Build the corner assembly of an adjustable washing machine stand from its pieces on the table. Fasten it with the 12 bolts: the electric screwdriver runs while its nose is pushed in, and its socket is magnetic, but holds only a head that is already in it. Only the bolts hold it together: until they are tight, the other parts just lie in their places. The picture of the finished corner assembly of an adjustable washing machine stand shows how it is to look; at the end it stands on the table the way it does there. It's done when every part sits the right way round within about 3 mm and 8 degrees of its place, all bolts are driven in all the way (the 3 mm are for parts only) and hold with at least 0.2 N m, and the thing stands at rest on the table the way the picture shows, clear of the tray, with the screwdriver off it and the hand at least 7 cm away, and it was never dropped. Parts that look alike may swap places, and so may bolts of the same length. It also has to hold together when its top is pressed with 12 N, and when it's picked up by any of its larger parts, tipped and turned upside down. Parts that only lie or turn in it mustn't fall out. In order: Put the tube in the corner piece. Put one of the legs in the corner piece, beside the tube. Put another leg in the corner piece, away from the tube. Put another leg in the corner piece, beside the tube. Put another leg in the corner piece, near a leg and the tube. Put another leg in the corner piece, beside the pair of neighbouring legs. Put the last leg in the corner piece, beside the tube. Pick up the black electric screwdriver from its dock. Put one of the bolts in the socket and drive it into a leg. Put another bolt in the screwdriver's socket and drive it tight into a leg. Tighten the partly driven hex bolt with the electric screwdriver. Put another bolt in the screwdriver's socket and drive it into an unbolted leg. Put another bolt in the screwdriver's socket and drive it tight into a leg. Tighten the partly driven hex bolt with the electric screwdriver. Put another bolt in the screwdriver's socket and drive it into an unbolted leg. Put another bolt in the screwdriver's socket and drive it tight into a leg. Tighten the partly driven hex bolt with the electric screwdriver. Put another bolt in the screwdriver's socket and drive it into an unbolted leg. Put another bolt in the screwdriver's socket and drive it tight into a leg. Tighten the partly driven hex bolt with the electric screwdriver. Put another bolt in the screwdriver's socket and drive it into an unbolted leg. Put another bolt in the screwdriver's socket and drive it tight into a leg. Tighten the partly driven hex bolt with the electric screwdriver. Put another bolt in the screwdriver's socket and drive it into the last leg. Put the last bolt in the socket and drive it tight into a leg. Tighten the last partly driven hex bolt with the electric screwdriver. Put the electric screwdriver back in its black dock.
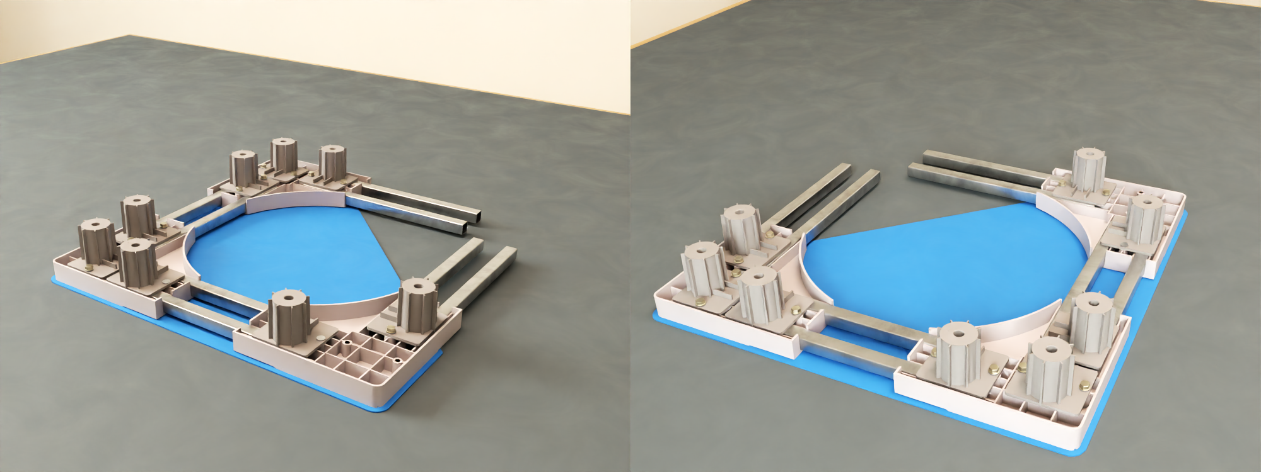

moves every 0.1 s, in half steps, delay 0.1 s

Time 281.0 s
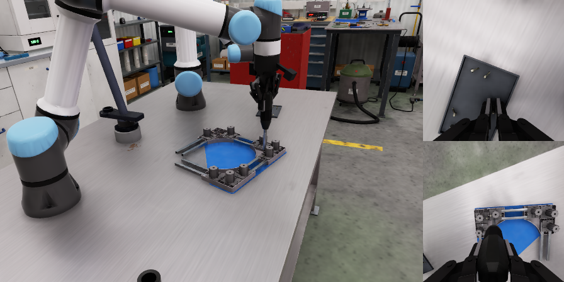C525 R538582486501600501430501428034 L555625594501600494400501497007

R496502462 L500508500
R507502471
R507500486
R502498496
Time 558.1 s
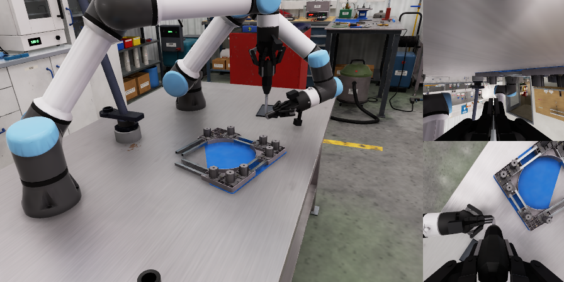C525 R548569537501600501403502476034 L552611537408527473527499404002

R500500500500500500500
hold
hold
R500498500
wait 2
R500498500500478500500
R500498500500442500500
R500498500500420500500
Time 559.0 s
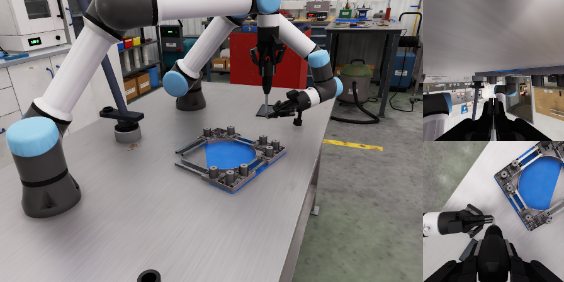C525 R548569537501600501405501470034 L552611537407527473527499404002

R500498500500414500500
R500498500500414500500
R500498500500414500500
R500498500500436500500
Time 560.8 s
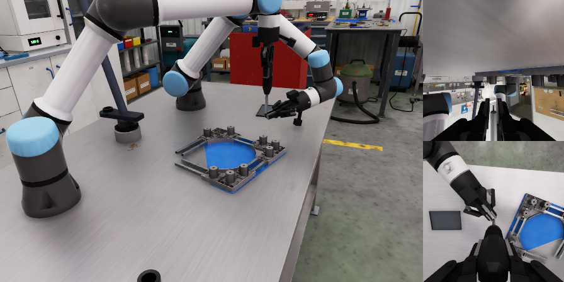C525 R548569537500600501466501406034 L552611537407527473527499404015

hold
hold
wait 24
R502488499 L508498502
R504472495500502500500 L524492508502500499500
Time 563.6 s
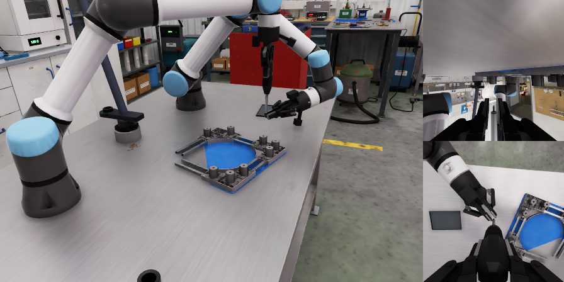C525 R548569536500600501466501406034 L552611537407527473527499404015

R508466473500512500500 L535486524503500491505
R518472440500526500500 L536484543506500479500
R528478416500536500500 L527482559508500466508
R535484405500540500500 L513480570514500452500
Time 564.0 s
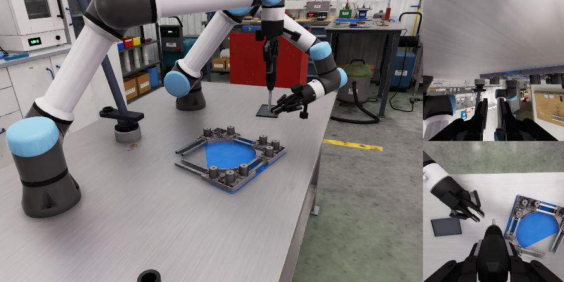C525 R552562525500600501450501413034 L560607546412541475528499404028

R537488401498542501500 L504478579516500444507
R535488397498544501500 L504478586516500441500
R531488398500544500500 L504478589518502440508
R522488403499544498500 L503476587518502440500
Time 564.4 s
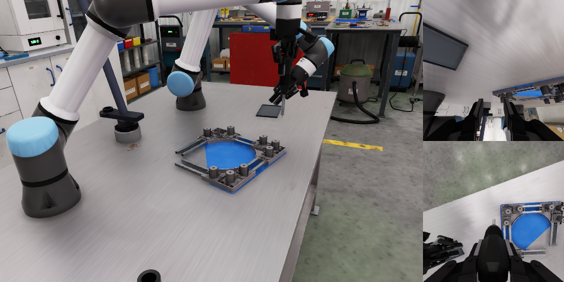C525 R560560503500600501425501434034 L561603564437575481528499404043

R513490407499544498500 L504476586518502440507
R502492412500544500500 L504476586518500440500
R489498418500542500500 L502478583517500443506
R478504421498542501500 L501480581517502446500
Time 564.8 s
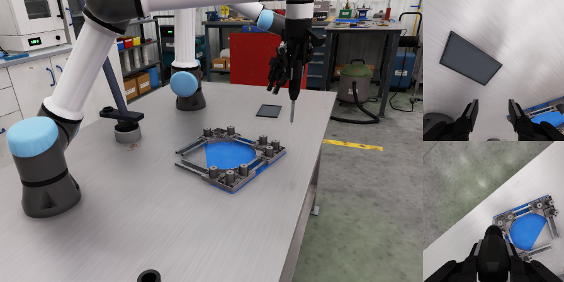C525 R561559486500600501409501459034 L562598581470595490528499404057

R469506425498542501500 L502484568515502454503
R460508428497542499500 L502486549511500466500
R446512433499544498500 L500490529508500480500
R433516439500544500500
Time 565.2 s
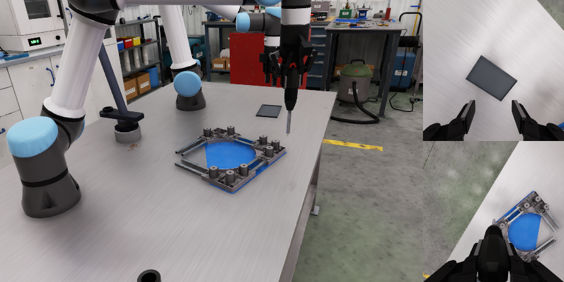C525 R553562469501600500400501490034 L562594594499600498527499404060

R423520443500542500500 L501500502
R417520444498542501500 L500500500
R413520445498542501500
R413522445498542501500
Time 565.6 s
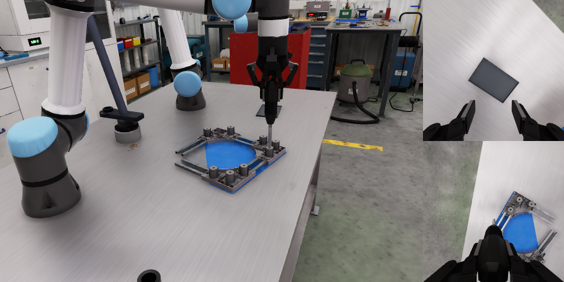C525 R536567457501600500403501523034 L562594595500600500527500404060

R415526448500542500500
R421526454500538500500
R438528464498528501500
R460534476499518503500
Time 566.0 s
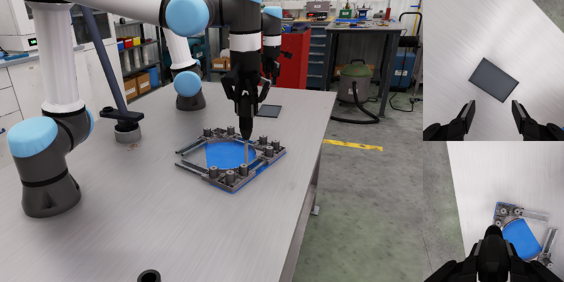C525 R517574445502600500415502553034 L562594595500600500527500404060

R481538489499510503500 L500500500499500498500
R495534496
R500524500
R501510502
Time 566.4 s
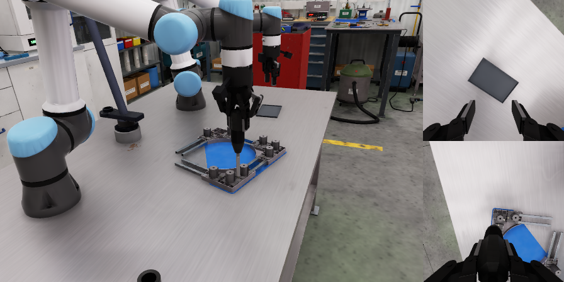C525 R515581443501600499418501557034 L562594595501600499527499404060

R501500502
R500498500
hold
hold
hold
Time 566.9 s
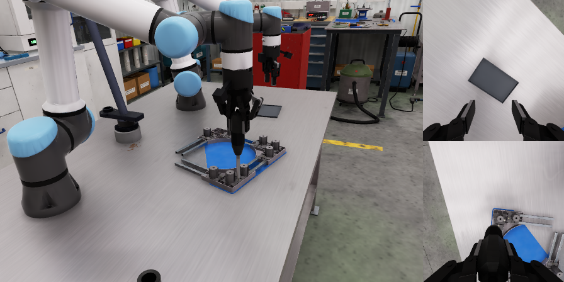C525 R515582443501600499417501556034 L562594595501600499527499404060

hold
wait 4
R498500501
R498504501
R498504501
